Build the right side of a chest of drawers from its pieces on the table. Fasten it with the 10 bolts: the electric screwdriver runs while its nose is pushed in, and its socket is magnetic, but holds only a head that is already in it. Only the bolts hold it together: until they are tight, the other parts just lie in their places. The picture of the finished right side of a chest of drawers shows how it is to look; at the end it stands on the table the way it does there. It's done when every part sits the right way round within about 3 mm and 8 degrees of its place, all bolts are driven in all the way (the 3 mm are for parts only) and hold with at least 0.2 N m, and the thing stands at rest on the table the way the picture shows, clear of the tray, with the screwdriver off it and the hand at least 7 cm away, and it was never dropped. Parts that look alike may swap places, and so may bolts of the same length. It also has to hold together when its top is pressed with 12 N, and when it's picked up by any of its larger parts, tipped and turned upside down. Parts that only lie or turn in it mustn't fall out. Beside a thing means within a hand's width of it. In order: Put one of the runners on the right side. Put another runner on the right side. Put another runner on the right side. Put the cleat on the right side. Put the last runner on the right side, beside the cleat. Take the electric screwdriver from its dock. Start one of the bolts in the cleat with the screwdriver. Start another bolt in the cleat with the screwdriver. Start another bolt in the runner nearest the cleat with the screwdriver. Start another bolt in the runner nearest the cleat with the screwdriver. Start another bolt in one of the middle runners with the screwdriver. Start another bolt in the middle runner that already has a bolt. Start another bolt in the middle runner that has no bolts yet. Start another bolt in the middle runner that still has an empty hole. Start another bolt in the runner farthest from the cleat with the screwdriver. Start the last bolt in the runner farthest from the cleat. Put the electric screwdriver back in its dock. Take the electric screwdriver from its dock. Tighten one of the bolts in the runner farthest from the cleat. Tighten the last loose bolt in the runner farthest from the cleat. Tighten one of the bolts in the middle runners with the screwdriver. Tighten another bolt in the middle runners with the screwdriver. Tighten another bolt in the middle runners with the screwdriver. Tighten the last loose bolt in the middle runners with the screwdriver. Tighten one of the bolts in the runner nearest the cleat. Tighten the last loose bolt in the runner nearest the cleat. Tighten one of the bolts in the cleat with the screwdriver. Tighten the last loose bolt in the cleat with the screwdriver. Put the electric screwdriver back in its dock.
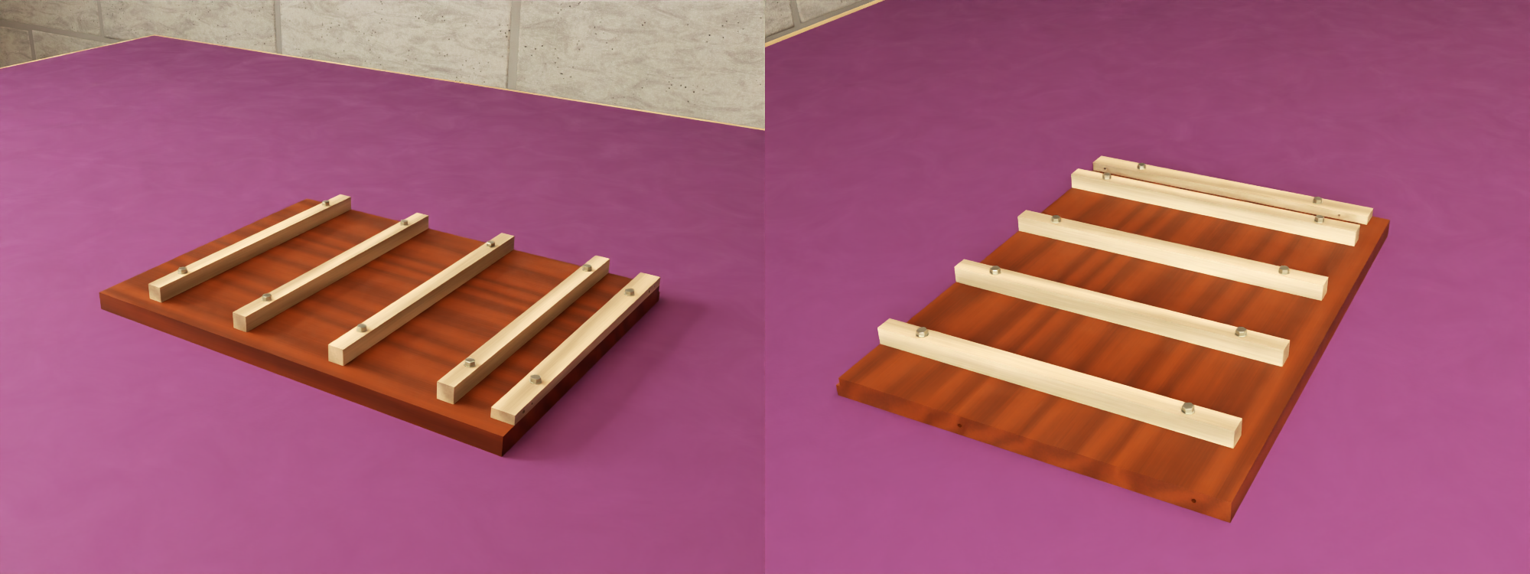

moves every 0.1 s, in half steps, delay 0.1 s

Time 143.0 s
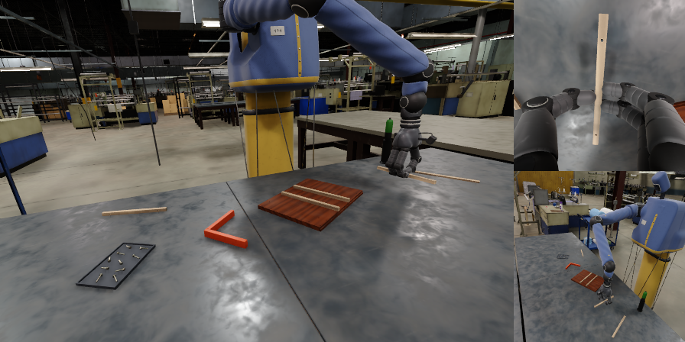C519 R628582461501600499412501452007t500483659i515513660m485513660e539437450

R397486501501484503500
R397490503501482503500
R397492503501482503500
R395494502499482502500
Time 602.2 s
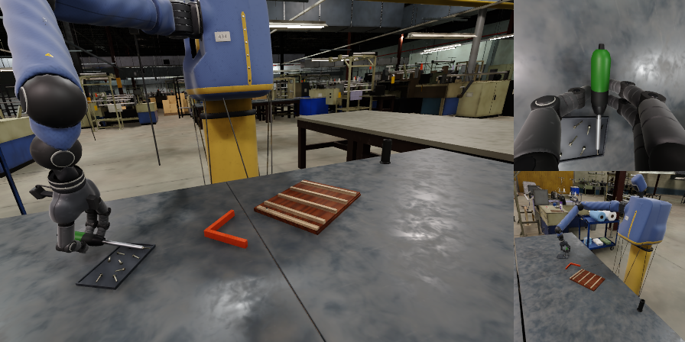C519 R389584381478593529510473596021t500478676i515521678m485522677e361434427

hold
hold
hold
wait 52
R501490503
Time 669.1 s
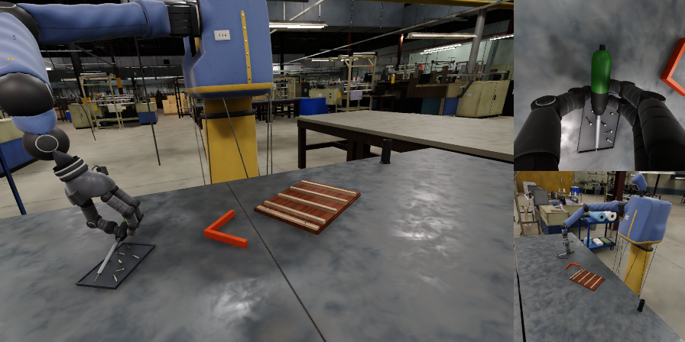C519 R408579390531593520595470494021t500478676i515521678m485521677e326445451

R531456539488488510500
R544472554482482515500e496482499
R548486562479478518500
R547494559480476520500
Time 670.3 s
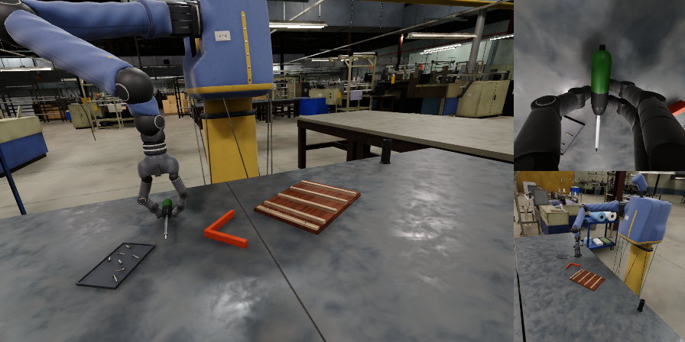C519 R427585414500600498595500530021t500478676i515521678m485521677e336446443

R501518503
R502508501
hold
hold
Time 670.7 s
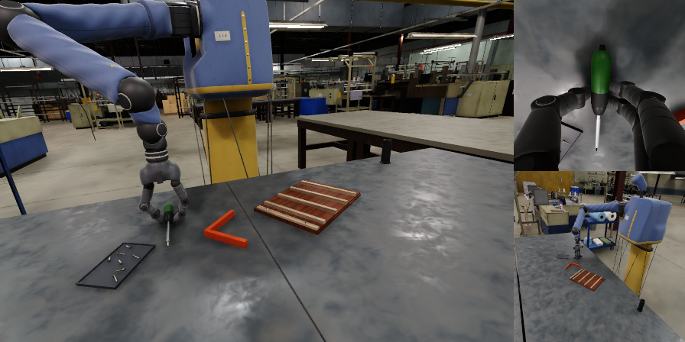C519 R427588414500600498595500530021t500478676i515521678m485521677e337448443

R501494503498500499500
hold
hold
hold
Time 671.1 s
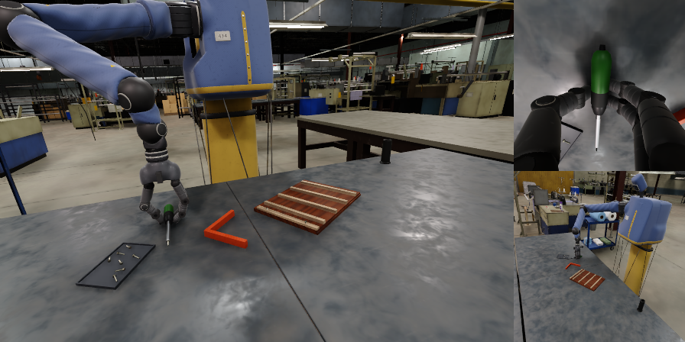C519 R427588414501600497595500530021t500478676i515521678m485521677e336448444

hold
hold
hold
hold
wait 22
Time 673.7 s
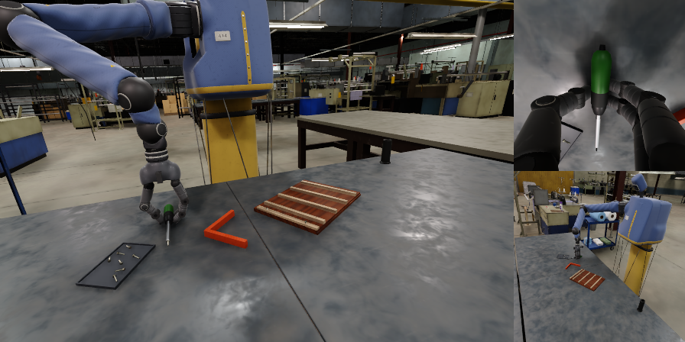C519 R427588414501600497595500530021t500478676i515521678m485521677e336448444

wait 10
R501498503
hold
R503500503
hold
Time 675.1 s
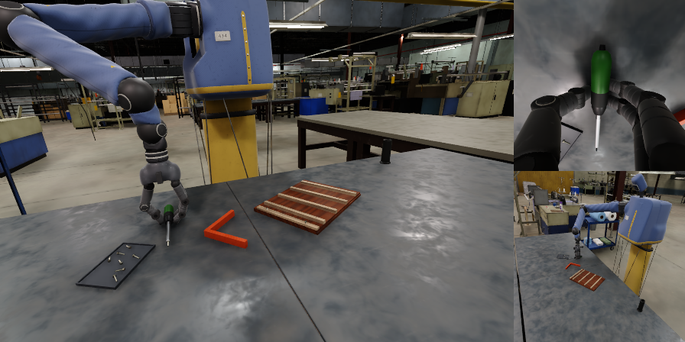C519 R427588414501600497595500530021t500478676i515521678m485521677e336448444

R501498503
hold
R501498503
R501500503t500519492i500485494m500486495
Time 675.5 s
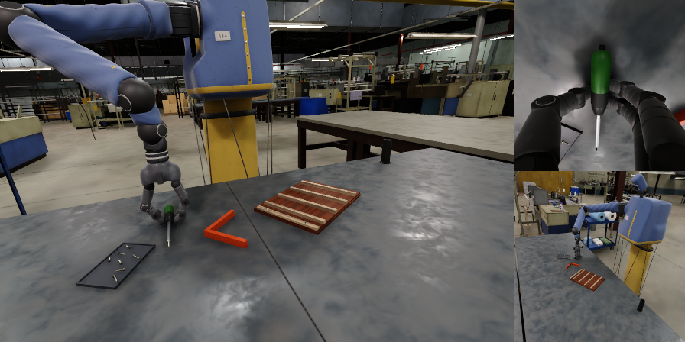C519 R427589414501600497595500530021t500478676i515521678m485521677e337448443

Rt500506498i500495499m500495499
Rt500499500i500501500m500501500
Rt500498500i500502500m500502500
Rt500497500i500504501m500503500
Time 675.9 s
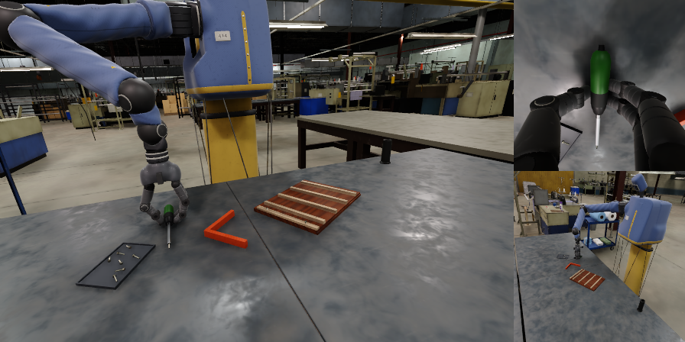C519 R428589414501600497595500530024t500476676i515522678m485523678e337449443

Rt500496500i500505501m500504500
Rt500491500i500511501m500508500
Rt500491500i500513500
Rt500492500i500513500m500504500
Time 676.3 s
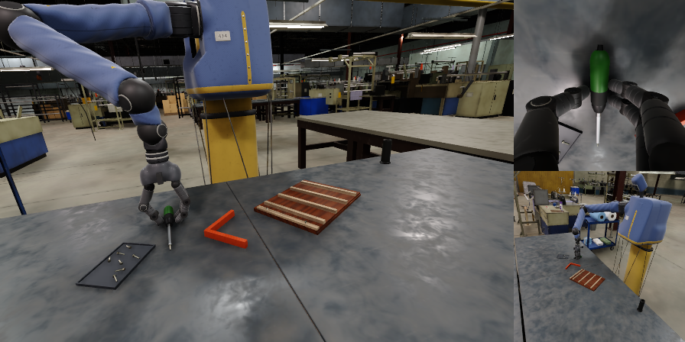C519 R427589414501600497595500530039t500468676i515528677m485530678e337449443

Rt500497500i500510500
Ri500506501
Rt500503500i500499501m500497500
Rt500510498i500491499m500492498
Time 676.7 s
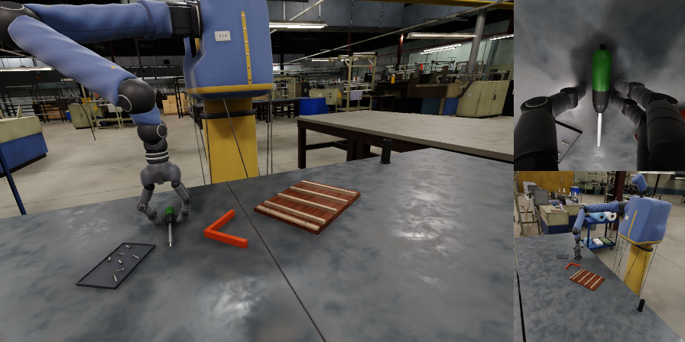C519 R427589414501600497595500530046t500465676i515535677m485531678e337449443

Rt500517496i500486498m500488497
Rt500515496i500486497m500490497
Rt500492502i500504502m500507502
Rt500488503m500509502
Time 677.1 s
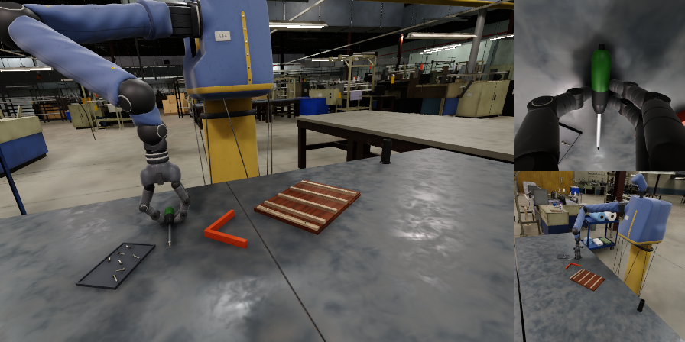C519 R427589414501600497595500530026t500477674i515524676m485525676e337449443

Rt500487503i500509502m500509502
Rt500494502i500508502m500503501
Rt500497501i500507502
Rt500499500
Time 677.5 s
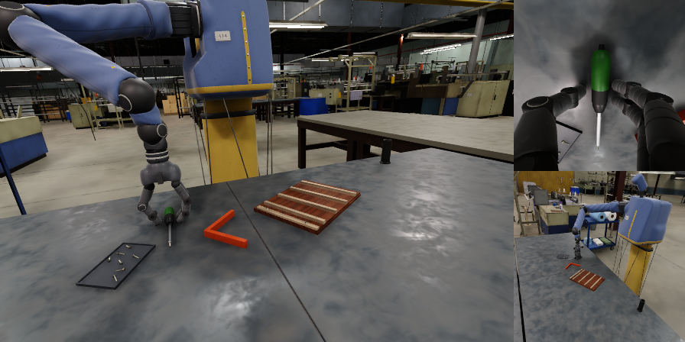C519 R427589414501600497595500530044t500465677i515531678m485532679e337449443

Ri500505501
hold
Rt500501500i500505501
Rt500502500i500505501m500499499
hold
Rt500502500
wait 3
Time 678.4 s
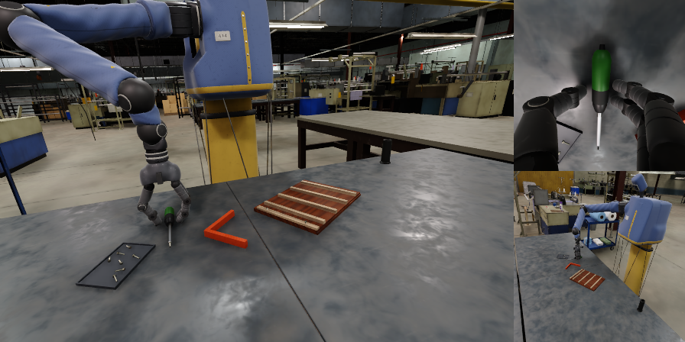C519 R427589414501600497595500530041t500468676i515531678m485531678e337448443

hold
hold
hold
Rt500501499
hold
Ri500504502
Rt500499501
Rt500499501
hold
hold
Ri500505501
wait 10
R502502501501498503500
R504504501503494503500t500501500i500503501
R504504501504494501500t500506499i500496500m500496500
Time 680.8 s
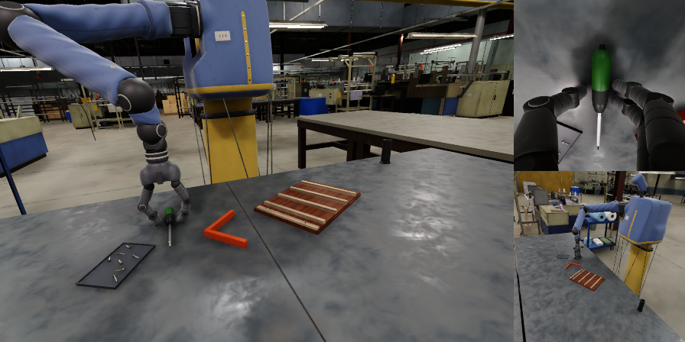C519 R427589414500600498595500532042t500467677i515532678m485531678e338449443

R502504501502498501500i500495500
Rt500506500
R499502502499500502500t500504500i500495500m500496500
Rt500504500i500495500m500496500
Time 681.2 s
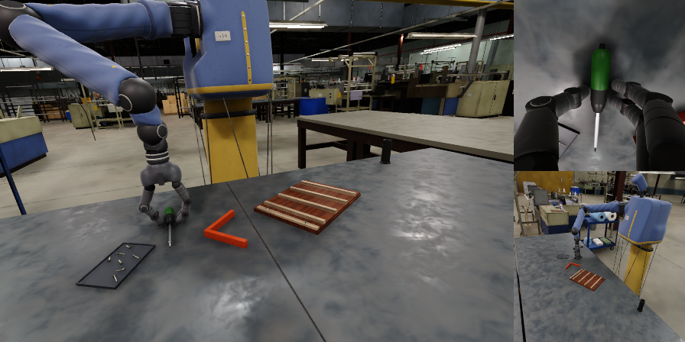C519 R428589414500600500594500533035t500472676i515530678m485528678e338449442

Rt500505500i500495500
Rm500496500
Rt500499500i500495500m500496500
Ri500495500m500501500
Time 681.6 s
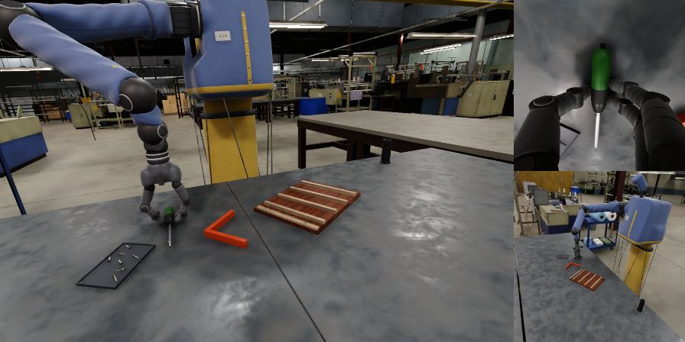C519 R428589414499600500594501533028t500475677i515525678m485524678e339449442

Ri500495500
Ri500495500
Ri500499500m500500501
Rt500510497i500493498m500492498
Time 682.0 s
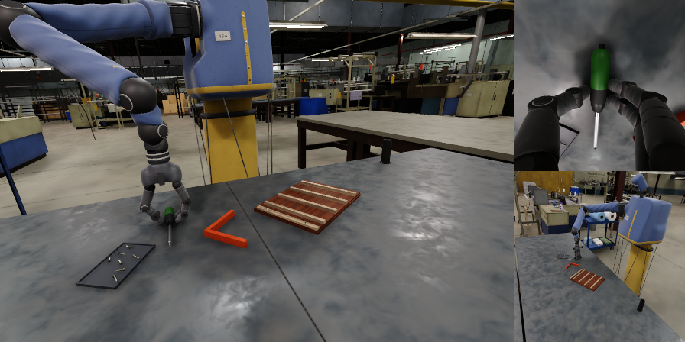C519 R428589414500600500594500533029t500473677i515523678m485525678e339449442

Rt500520493i500486495m500485495
Rt500526489i500480492m500480492
Rt500524490m500482494
Ri500479493m500482494
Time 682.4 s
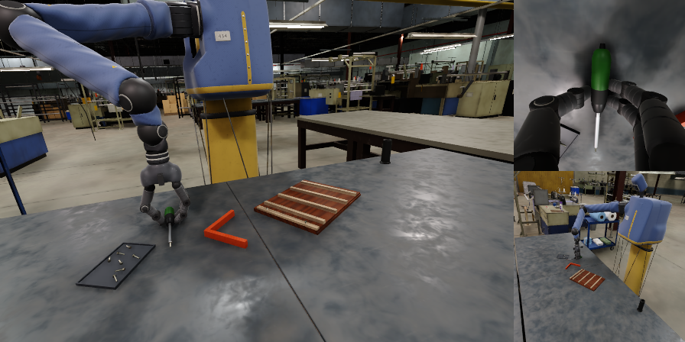C519 R428589414500600500594500533023t500477676i515522677m485522677e339449442

hold
hold
hold
hold
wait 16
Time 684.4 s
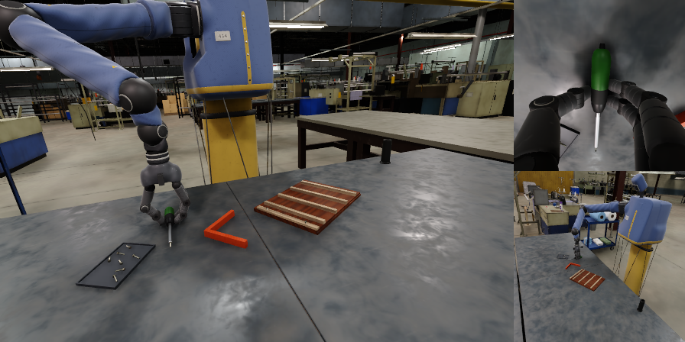C519 R428589414500600500594500533023t500477676i515522677m485522677e339449442

hold
hold
hold
hold
hold
hold
hold
hold
hold
hold
hold
hold
Ri500479492
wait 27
Rm500482493
hold
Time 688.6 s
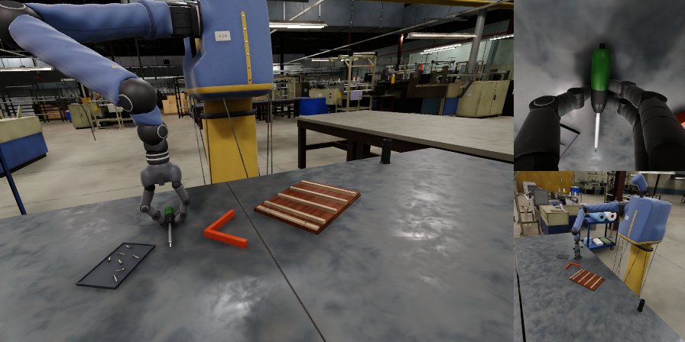C519 R428589414500600500594500533023t500477676i515522677m485522677e339449442

hold
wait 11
R499496504
R497486508
R503466510
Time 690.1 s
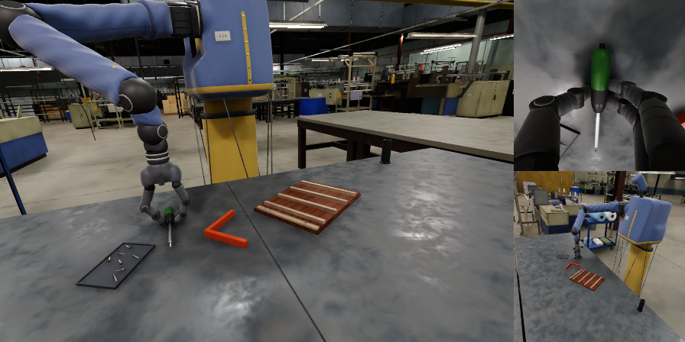C519 R427588415499600500594501533023t500477676i515522677m485522677e338448442

R513442511499502497500
R533426508498510493500e488472504
R556424503497522484500
R572432496498534476500
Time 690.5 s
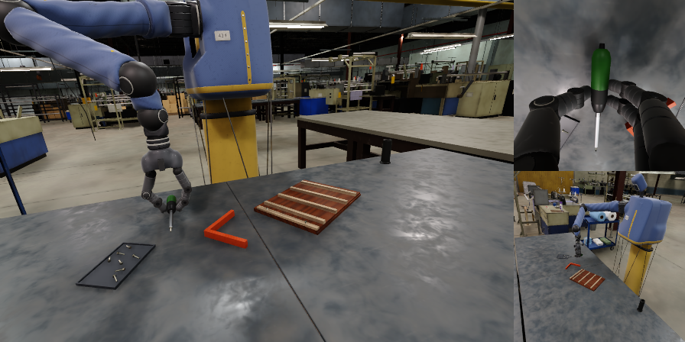C519 R434575415505600498596496526023t500477676i515522677m485522677e335443443

R574444495501544468500
R573450492503548463500e458502534
R572454494504548459500
R570456494507548458500
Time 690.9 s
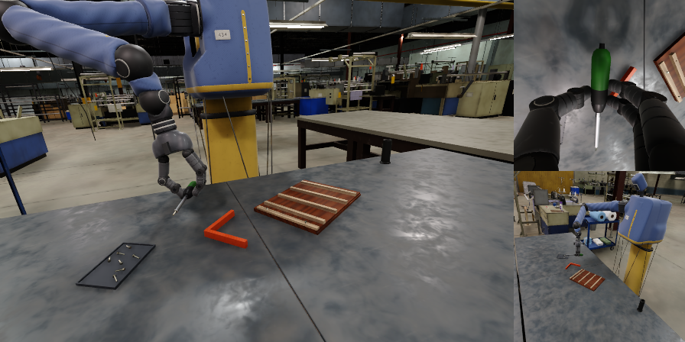C519 R448566414524597495597475498023t500477676i515522677m485522677e331444447

R572458494509548457500
R573458492514546456500
R572462494516544455500e472522530
R573466492519542454500
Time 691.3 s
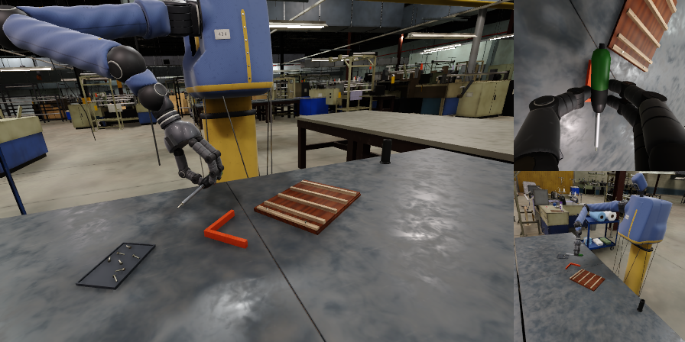C519 R465557412552585490576449460023t500477676i515522677m485522677e324448454

R572468494521540452500
R570468494523538453500
R572468494525538454500
R576468491530534453500e502544511
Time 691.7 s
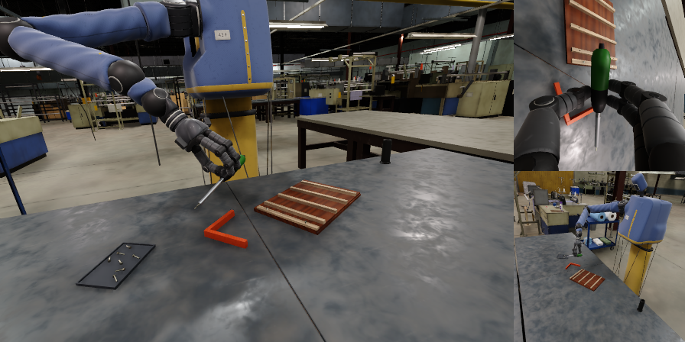C519 R481550410572568486543440433023t500477676i515522677m485522677e322456458

R576468491532530452500
R578468490533528450500
R578466490534526453500
R582468491537524452500e532566501
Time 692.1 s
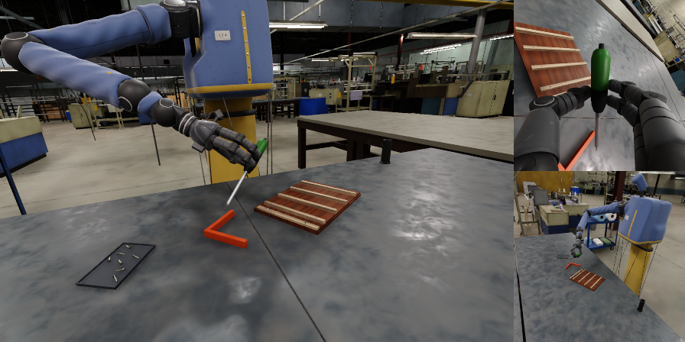C519 R497544408588545484510450414023t500477676i515522677m485522677e326466459

R581470489537522452500
R582478491537516452500
R584482490539514450500
R589492490538510454500e571594504
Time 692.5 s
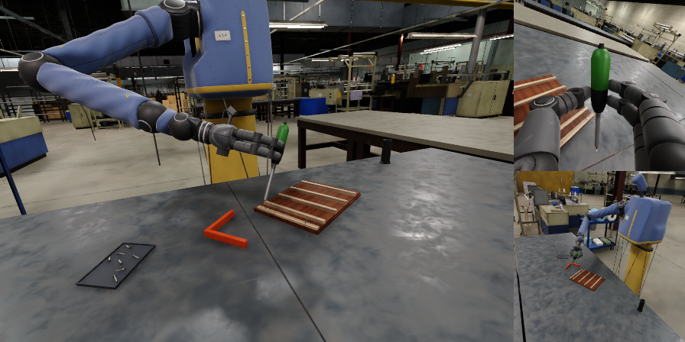C519 R514538405596520482486478404023t500477676i515522677m485522677e335482458

R594502487533508461500
R590512488523504472500
R573522492512504483500
R550528497505502491500e552542498
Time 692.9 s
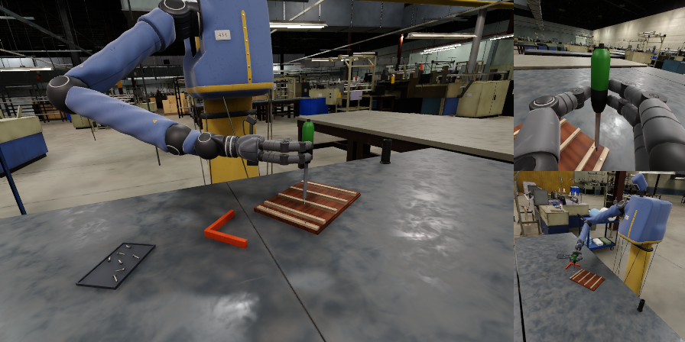C519 R532540402598503481481499402023t500477676i515522677m485522677e352498458

R525536501
R511532500
R506524502
R502512501500502500500
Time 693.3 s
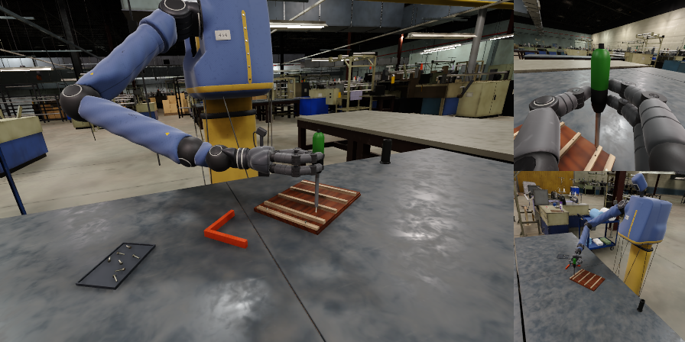C519 R535546402598501481481500402023t500477676i515522677m485522677e356502458

hold
hold
hold
hold
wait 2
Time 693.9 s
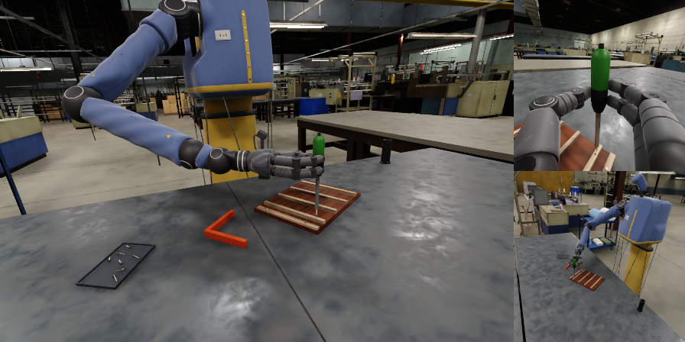C519 R535548402598501480480500402023t500477676i515522677m485522677e357503459

hold
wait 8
Rt500523491
hold
hold
